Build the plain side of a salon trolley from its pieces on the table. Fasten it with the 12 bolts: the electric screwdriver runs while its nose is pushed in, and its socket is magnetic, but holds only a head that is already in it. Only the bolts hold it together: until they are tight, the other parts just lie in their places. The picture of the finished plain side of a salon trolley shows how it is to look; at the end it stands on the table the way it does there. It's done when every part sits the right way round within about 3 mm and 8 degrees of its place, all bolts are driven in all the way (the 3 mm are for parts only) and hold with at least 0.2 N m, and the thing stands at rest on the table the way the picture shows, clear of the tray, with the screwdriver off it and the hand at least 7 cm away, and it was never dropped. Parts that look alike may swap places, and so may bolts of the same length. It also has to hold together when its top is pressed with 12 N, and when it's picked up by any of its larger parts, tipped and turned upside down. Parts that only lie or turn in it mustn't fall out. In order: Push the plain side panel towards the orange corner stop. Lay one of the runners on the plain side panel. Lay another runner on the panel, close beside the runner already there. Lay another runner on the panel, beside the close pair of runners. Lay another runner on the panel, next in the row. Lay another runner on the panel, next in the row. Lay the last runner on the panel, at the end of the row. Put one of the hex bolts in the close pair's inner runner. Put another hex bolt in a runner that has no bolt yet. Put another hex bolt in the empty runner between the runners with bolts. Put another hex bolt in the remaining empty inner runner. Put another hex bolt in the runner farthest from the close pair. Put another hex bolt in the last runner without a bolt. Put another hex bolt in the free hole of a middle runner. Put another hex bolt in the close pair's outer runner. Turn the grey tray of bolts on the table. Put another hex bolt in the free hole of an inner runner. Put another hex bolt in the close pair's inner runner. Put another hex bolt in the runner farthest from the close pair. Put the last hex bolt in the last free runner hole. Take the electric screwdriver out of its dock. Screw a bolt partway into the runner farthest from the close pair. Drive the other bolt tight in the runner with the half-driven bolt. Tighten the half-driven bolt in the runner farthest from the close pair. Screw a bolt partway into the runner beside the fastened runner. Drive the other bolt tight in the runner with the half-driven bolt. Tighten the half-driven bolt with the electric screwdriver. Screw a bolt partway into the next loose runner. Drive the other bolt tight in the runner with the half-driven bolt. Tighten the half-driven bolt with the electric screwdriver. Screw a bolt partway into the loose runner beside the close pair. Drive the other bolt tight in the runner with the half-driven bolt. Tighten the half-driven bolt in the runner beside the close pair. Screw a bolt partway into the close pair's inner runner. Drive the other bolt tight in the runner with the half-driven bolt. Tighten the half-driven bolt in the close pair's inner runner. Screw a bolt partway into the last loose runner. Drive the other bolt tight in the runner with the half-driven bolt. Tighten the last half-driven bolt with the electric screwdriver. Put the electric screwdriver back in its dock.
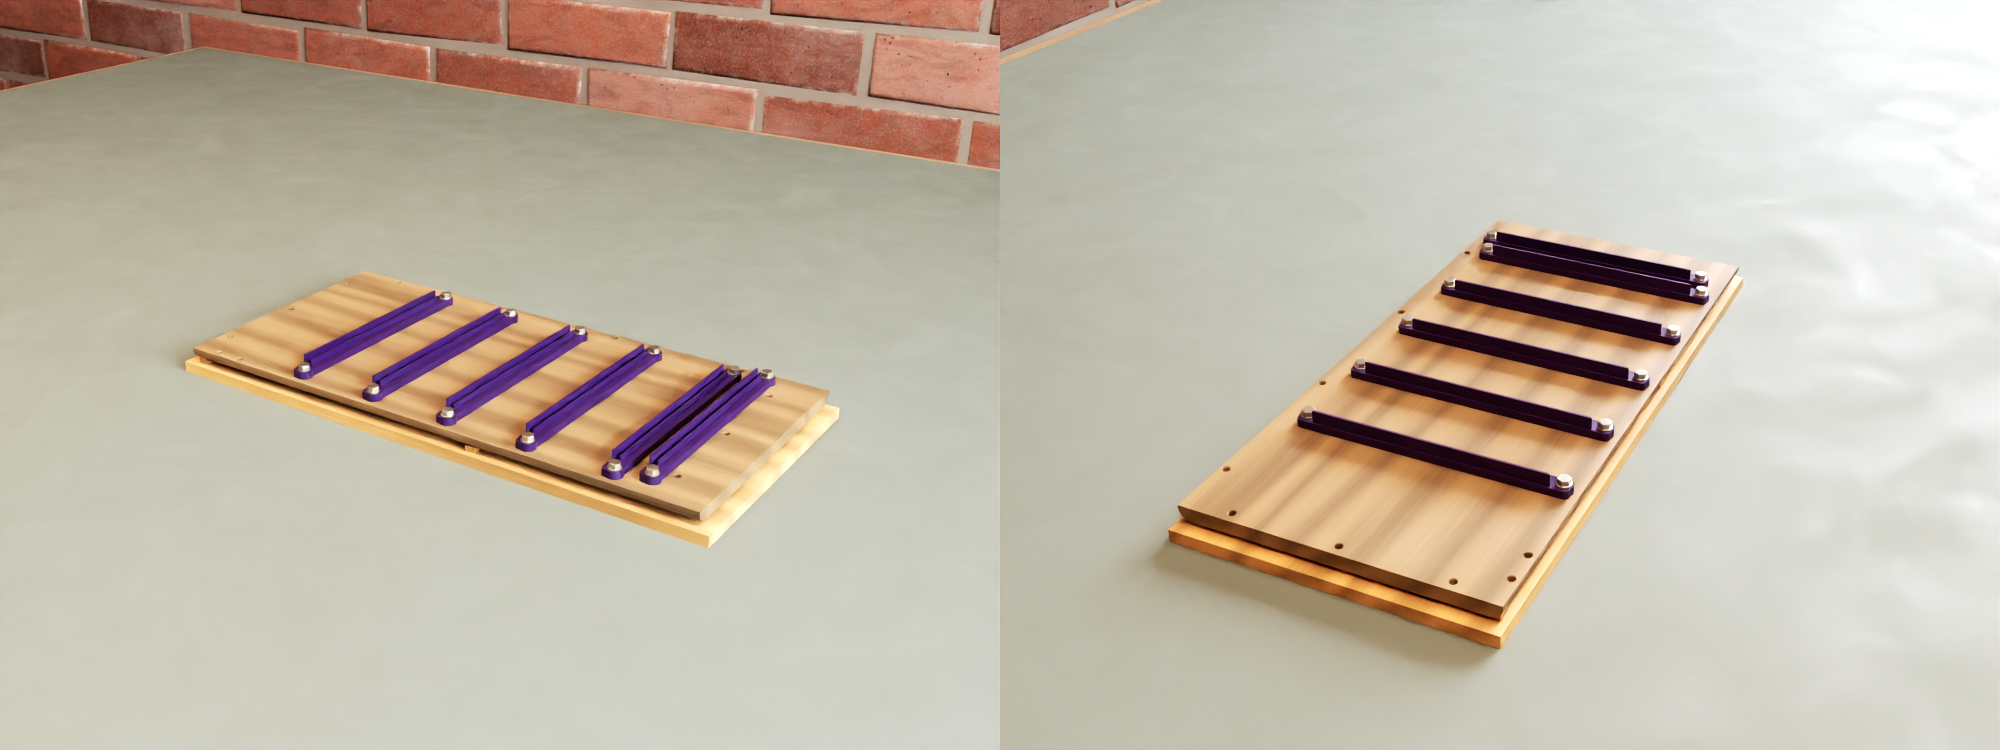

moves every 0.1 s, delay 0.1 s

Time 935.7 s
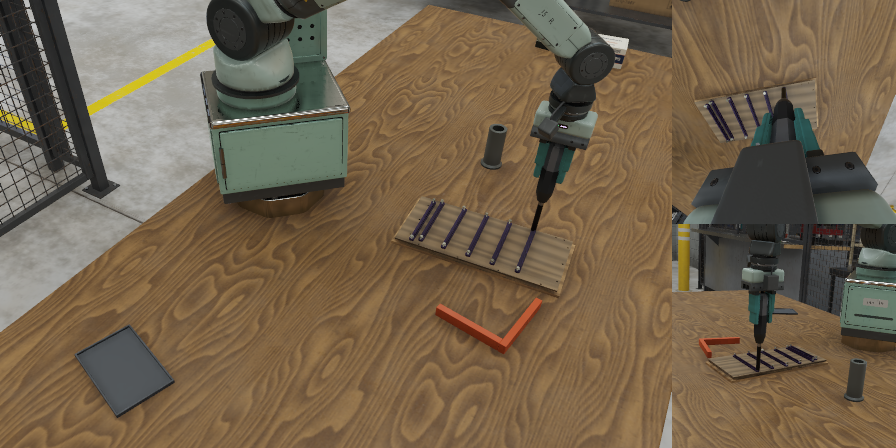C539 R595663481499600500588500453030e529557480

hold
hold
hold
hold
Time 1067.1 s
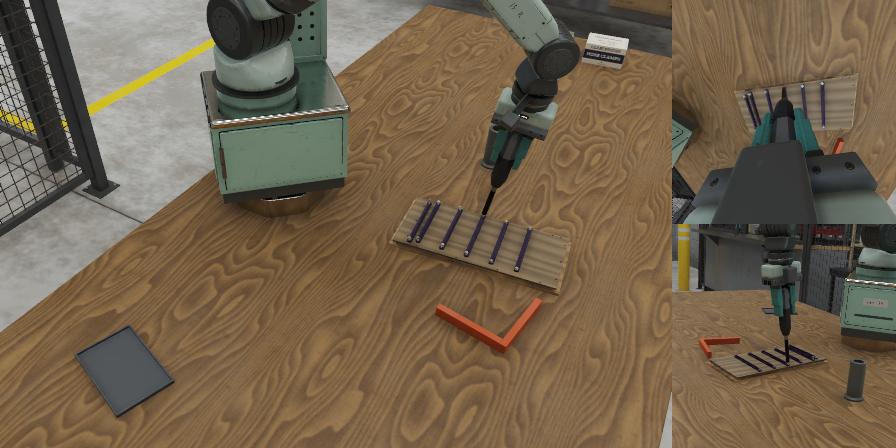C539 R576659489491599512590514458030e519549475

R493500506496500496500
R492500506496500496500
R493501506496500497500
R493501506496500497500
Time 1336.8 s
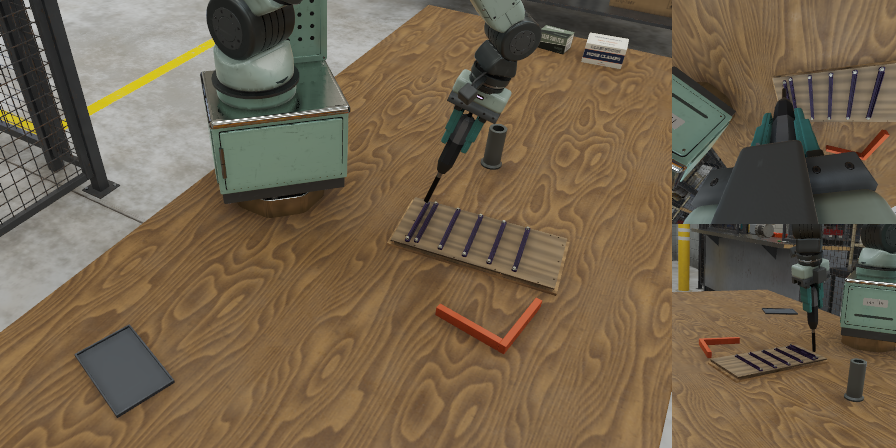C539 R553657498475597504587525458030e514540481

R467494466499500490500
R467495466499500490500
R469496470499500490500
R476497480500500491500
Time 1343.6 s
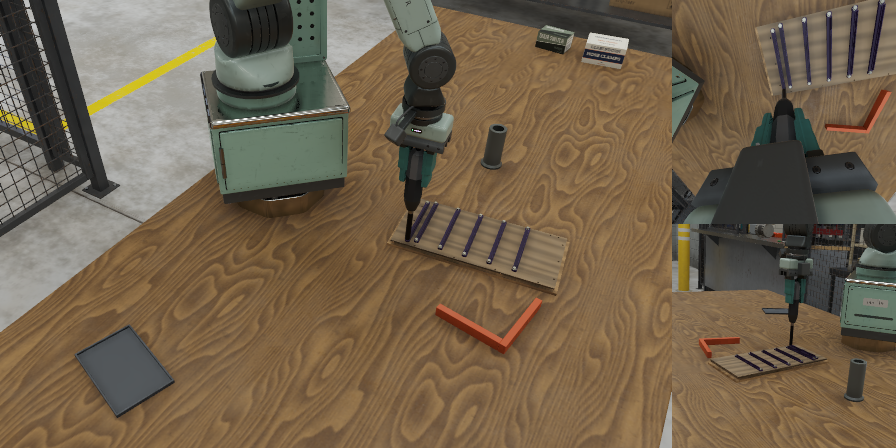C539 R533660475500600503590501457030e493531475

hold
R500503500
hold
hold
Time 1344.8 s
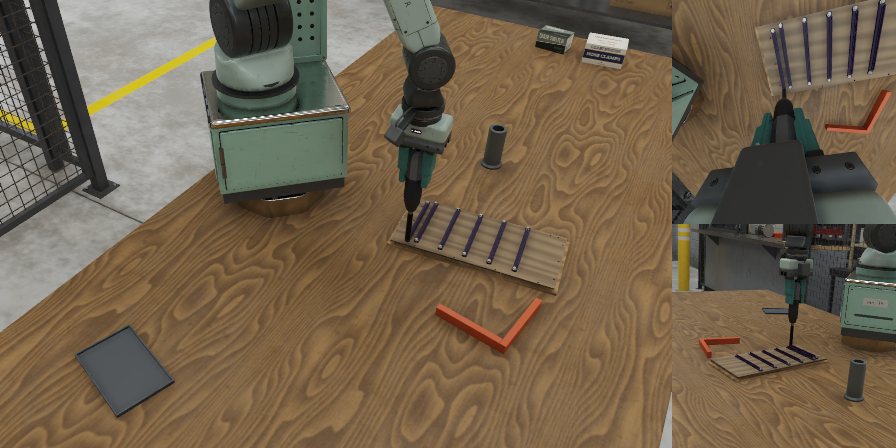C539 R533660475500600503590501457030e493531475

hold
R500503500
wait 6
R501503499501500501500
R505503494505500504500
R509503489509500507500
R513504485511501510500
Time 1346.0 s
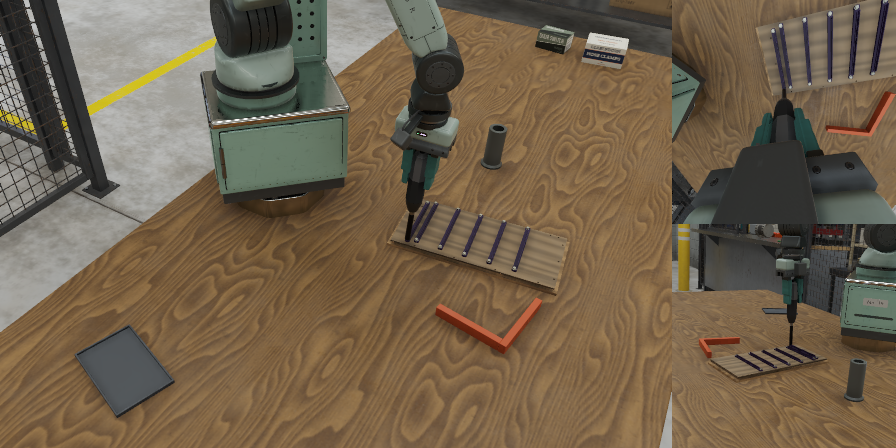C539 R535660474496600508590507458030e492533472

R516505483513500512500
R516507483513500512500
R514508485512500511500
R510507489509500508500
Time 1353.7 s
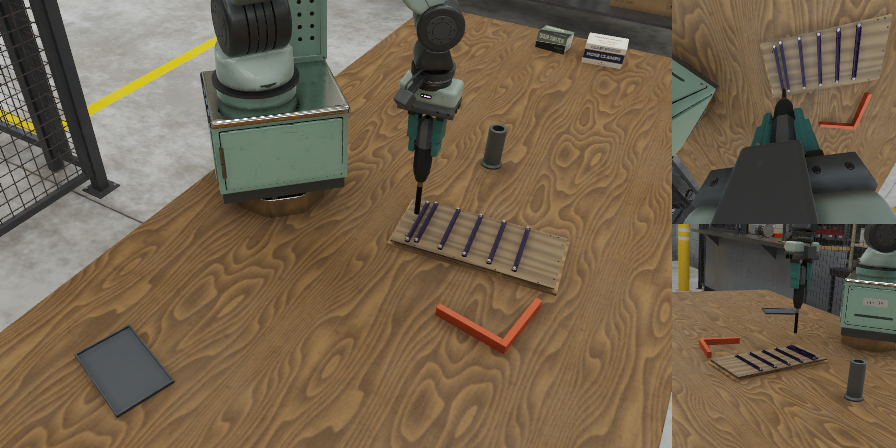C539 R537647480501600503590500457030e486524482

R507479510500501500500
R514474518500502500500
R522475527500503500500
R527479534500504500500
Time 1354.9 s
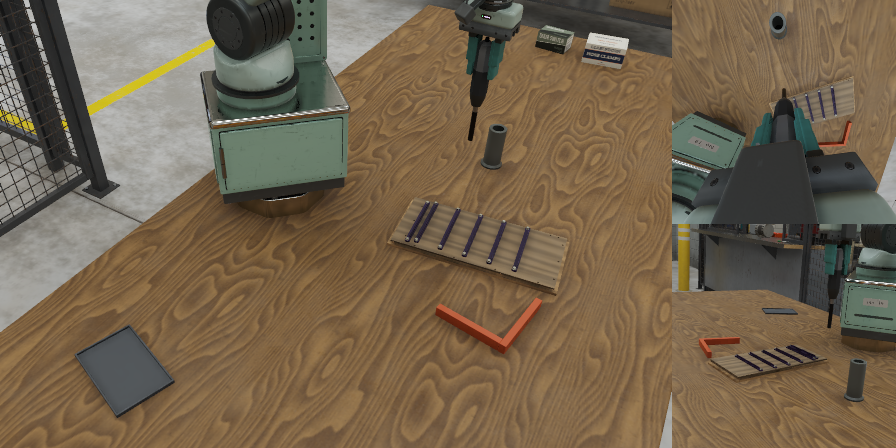C539 R568630520502600502583500444030e501525496

R532503540500504500500
R531506540500504499500
R531511540500504499500
R528517535500504499500
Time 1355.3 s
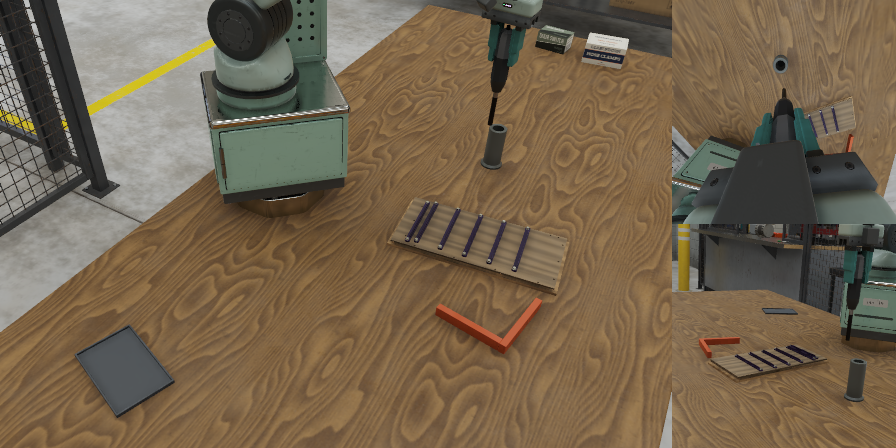C539 R582632537502600502580499439030e516533502

R518531523
R507542509
R501544502
R500537500
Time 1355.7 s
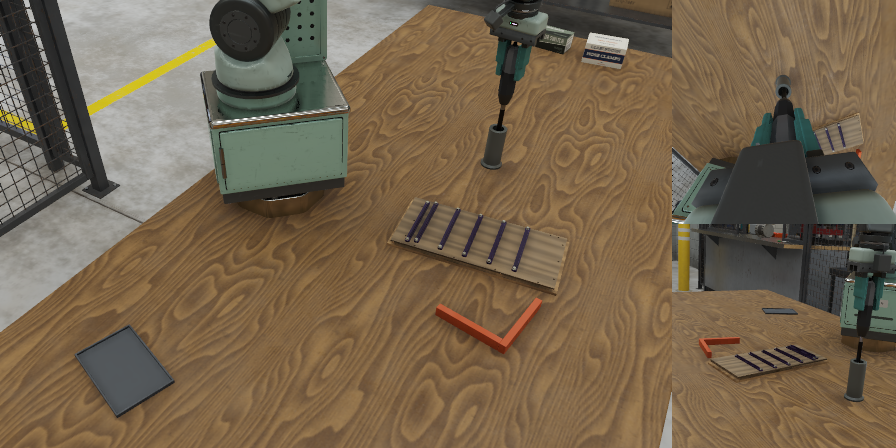C539 R589647545503600501578499437030e528542509

R500526499
R499514499
R499506500
hold
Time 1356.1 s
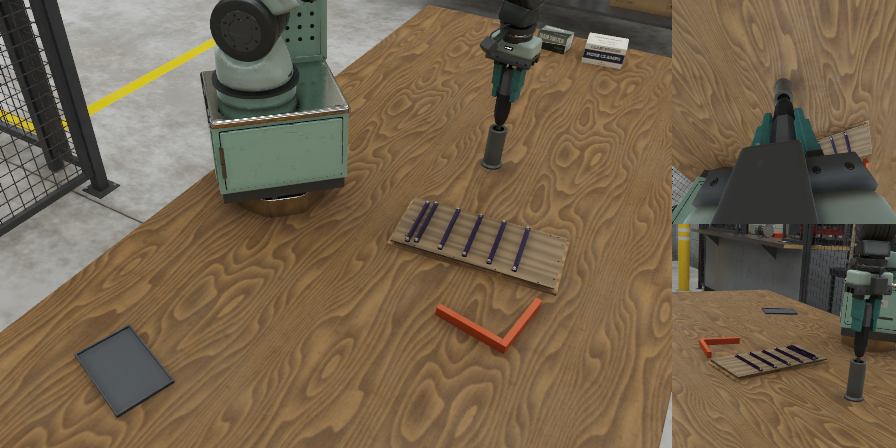C539 R589657545503600502578499437030e533548509

hold
hold
Re499499503
hold
hold
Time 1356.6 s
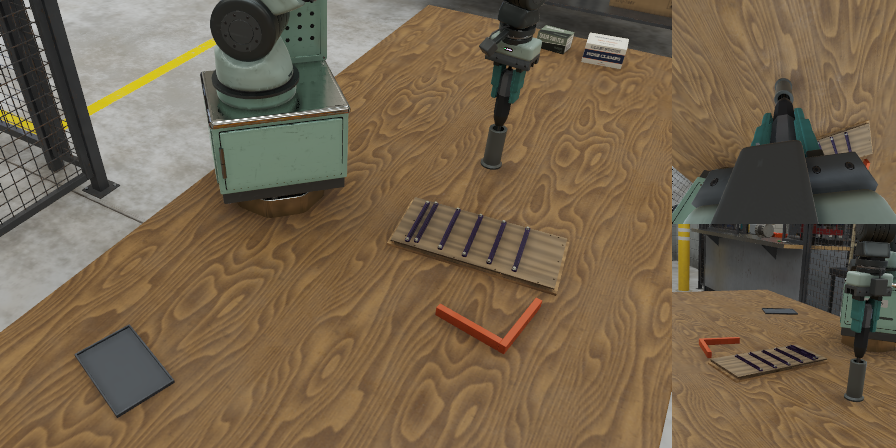C539 R588658545503600502578499437030e533548510

R500500499
R500504500
R500508500
R500508500
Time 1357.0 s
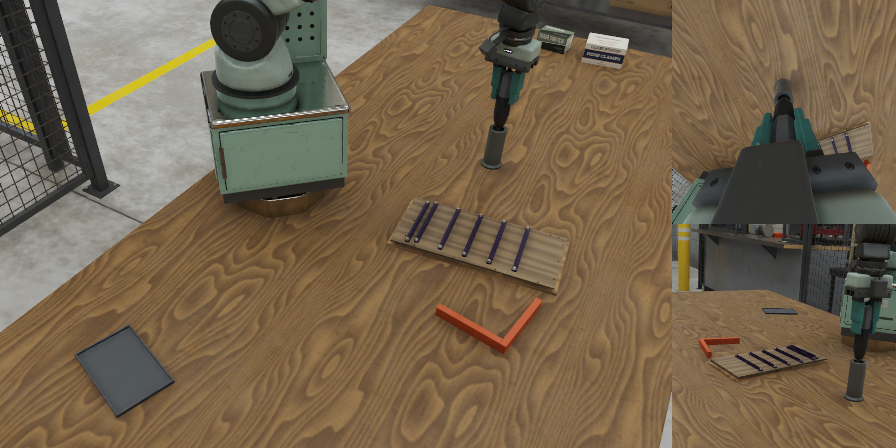C539 R589659545503600502578499437030e533548510

R500508499
R500507500
R500505501
R500502500
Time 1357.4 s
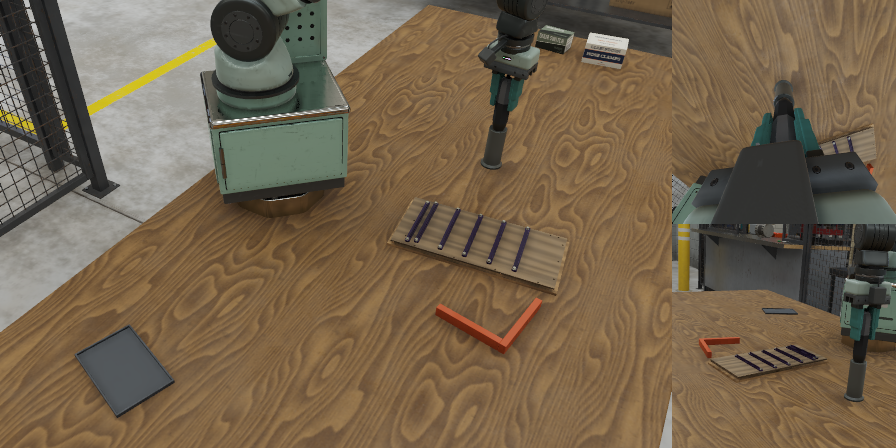C539 R589663545503600502578499437030e535551511

hold
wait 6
Re500499504
hold
hold
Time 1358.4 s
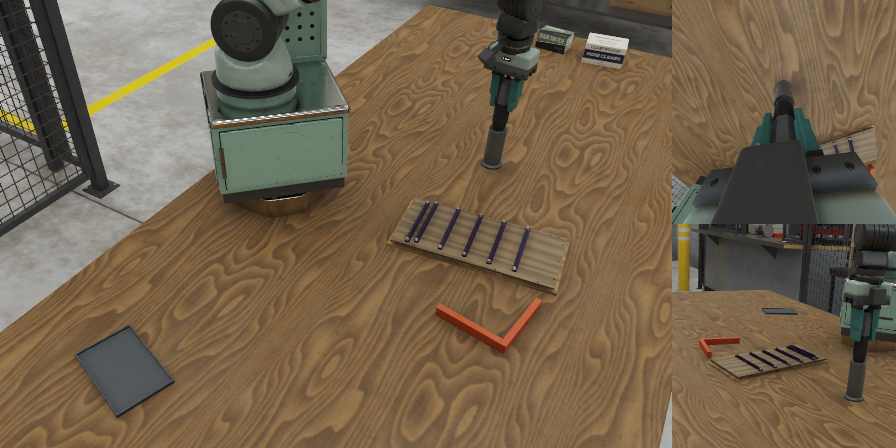C539 R589663545503600502578499437030e535550511

R500501499500500500530
hold
hold
hold
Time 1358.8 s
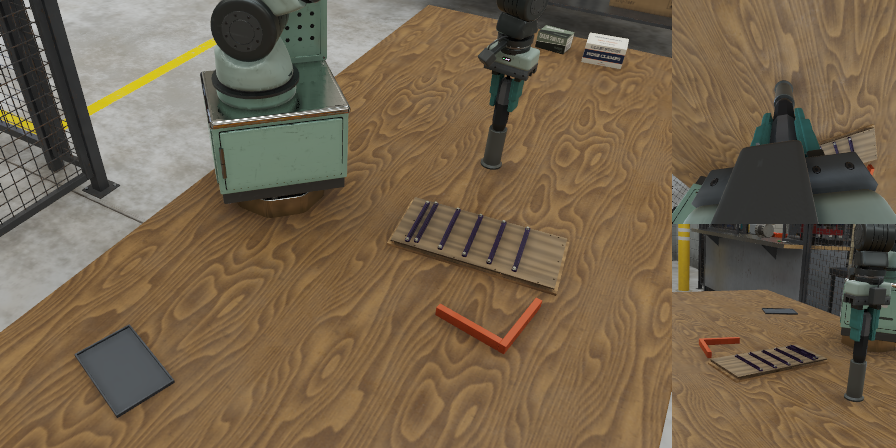C539 R589663545503600502578499437038e535550511

hold
hold
R500499500
R500496500
R500490500
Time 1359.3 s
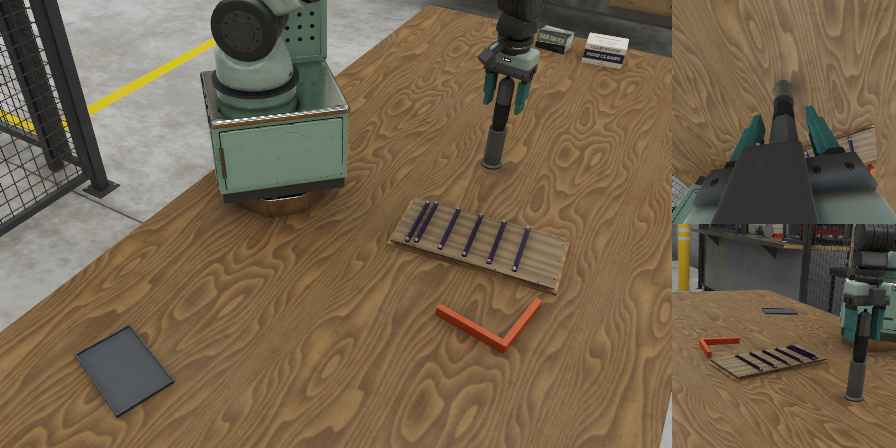C539 R589663545503600502578499437060e535550511

R500480500
R500472501
R500464501
R500461500
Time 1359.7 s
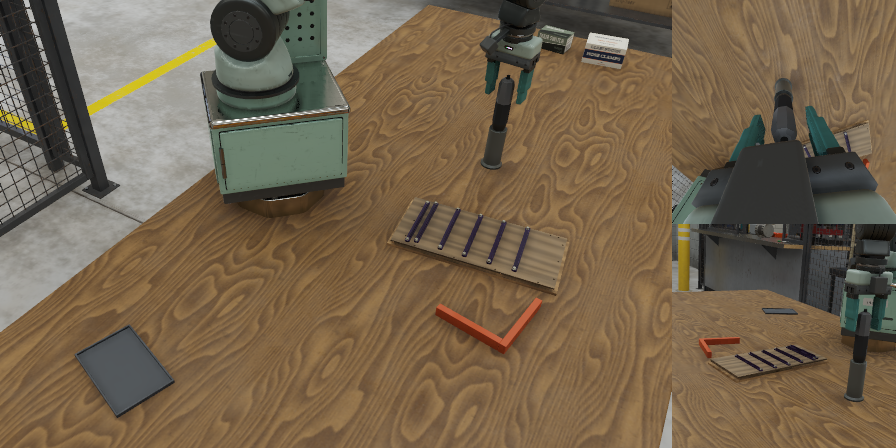C539 R589653545503600502578499437060e530544510

R500463500
R500468500
R500477500
R500486500
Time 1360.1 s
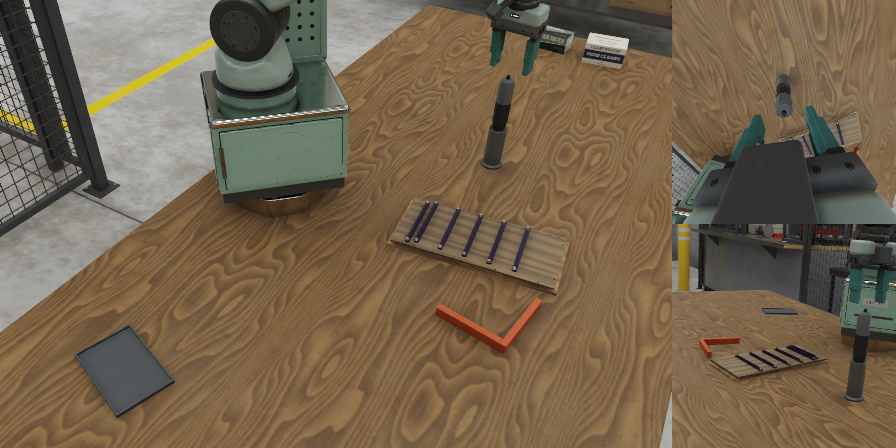C539 R588639545503600502578499437060e525539510

hold
R500499500
hold
hold
Re499499505
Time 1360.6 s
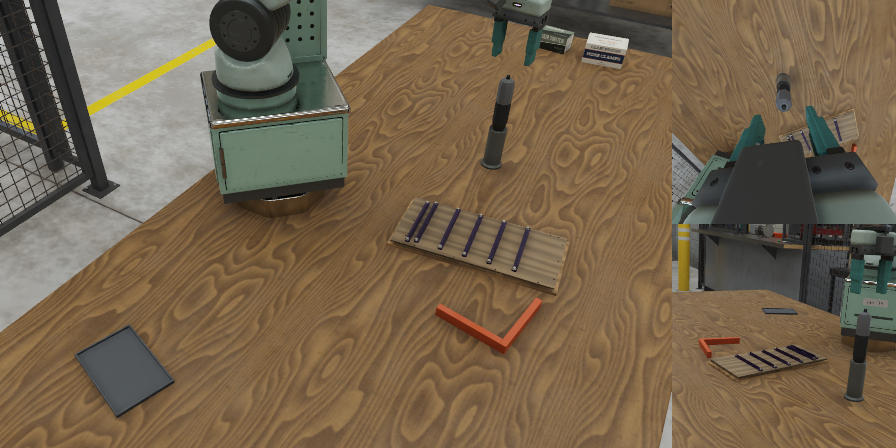C539 R588636545503600502578499437060e524538510

hold
hold
hold
hold
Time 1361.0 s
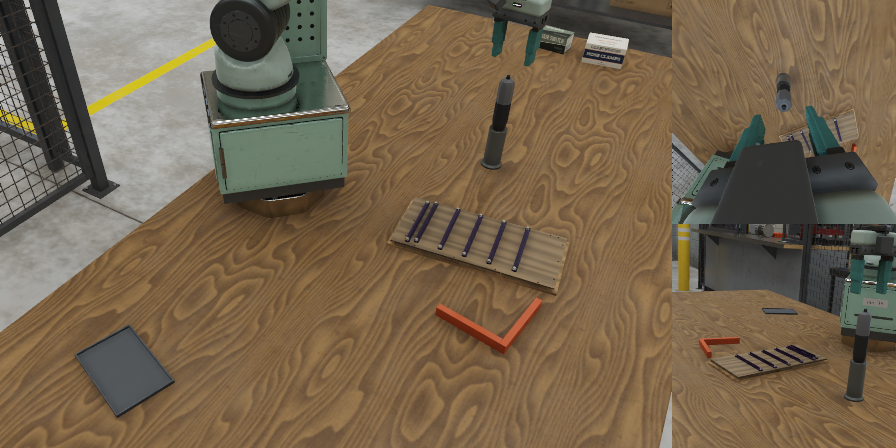C539 R588636545503600502578499437060e524538511

hold
hold
hold
hold
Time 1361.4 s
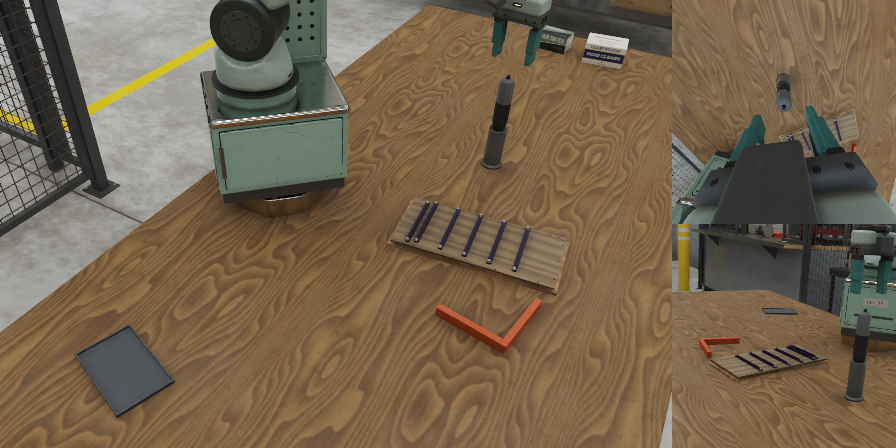C539 R588636545503600502578499437060e524538511

hold
hold
hold
hold
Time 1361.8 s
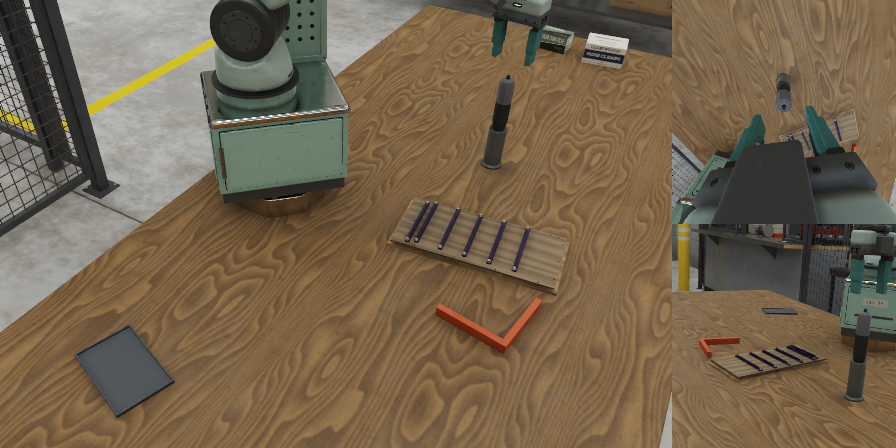C539 R588636545503600502578499437060e523538511

done
